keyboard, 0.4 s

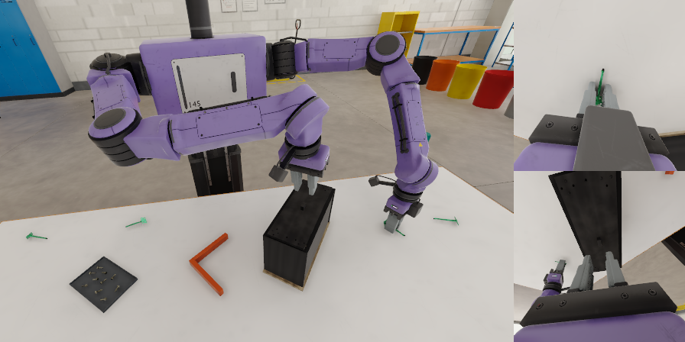R 104 347 443, 15 96 23, -87 2 49, 26. L 400 561 502, 0 100 0, -80 0 -60, 17. Base. Camera 1334, -2 56 83, 100 4 0

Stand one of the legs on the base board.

L> x17
